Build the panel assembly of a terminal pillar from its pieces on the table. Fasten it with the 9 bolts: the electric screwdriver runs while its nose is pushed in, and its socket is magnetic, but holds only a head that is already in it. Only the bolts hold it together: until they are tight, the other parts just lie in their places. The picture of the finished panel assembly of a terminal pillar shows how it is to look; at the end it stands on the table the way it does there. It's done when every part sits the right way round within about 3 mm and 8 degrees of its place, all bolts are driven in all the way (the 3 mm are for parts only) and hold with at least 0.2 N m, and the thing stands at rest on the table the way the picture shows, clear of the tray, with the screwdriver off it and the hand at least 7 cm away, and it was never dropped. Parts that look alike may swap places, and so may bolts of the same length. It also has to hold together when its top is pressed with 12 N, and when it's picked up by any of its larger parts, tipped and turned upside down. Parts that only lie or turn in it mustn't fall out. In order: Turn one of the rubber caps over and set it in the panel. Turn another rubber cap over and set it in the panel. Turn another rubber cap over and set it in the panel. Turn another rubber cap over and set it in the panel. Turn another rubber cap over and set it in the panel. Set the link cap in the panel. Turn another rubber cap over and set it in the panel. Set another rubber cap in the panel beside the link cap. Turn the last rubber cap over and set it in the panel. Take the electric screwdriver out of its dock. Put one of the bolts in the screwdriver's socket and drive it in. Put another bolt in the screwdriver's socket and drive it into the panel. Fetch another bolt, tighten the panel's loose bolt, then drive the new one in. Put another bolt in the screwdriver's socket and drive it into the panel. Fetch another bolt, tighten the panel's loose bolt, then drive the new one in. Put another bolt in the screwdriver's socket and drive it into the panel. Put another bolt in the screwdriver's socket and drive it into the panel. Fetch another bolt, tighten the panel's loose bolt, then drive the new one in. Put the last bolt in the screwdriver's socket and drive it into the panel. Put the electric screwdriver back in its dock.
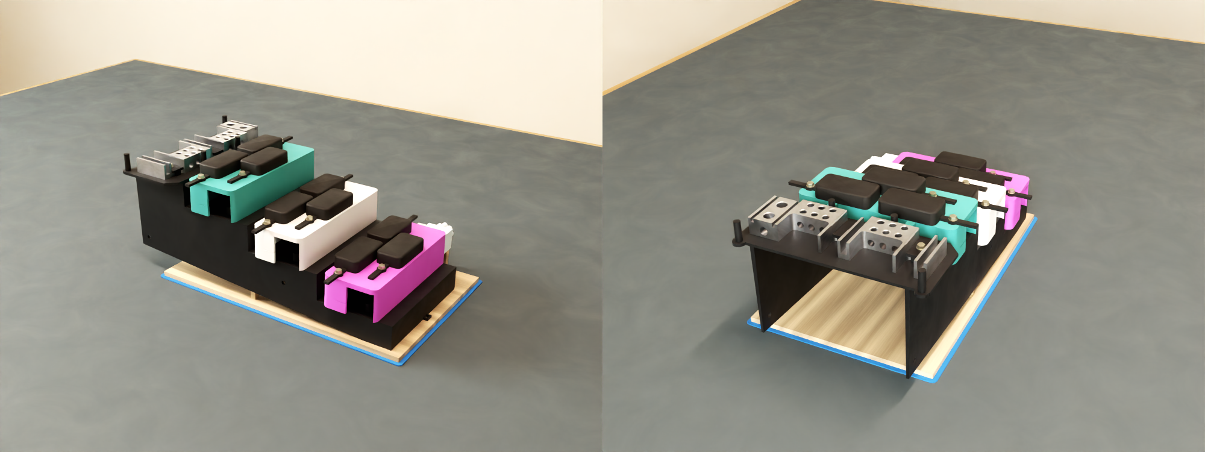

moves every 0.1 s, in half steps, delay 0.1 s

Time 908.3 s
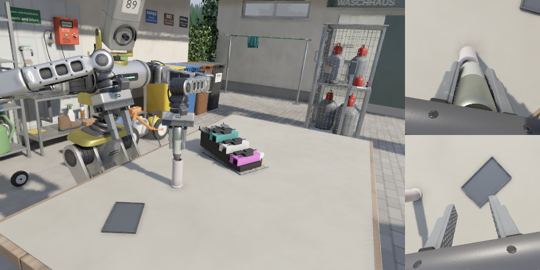C519 R447574444529594484450500413045e366542431 L484597484501598482400500498034e504547563

L504520499
hold
hold
hold
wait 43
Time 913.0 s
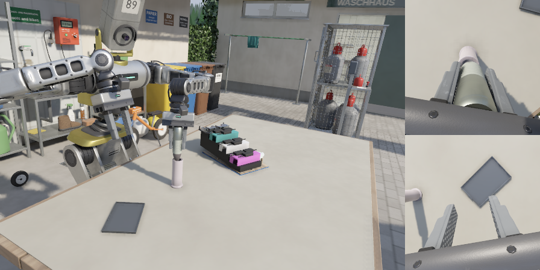C519 R447574444529594483450500413045e366542431 L484597484500598482400500498034e504547563

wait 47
L504516499
L502512500
L502506500
L500500500
L502498502
L504496501
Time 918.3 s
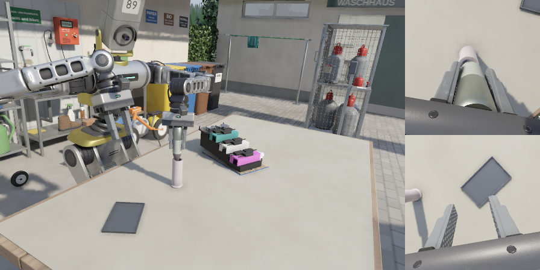C519 R447574444529594484450500413045e366542431 L484597484501598482400500498034e504547563

L504498501
L502500500
L502504500
L502506500
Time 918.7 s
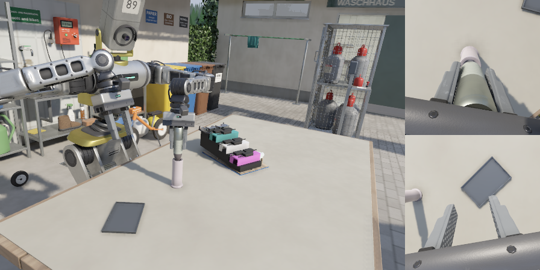C519 R447574444529594484450500413045e366542431 L484597484501598482400501497034e505547563

L500508500
L500508500
L498506500
L498504502
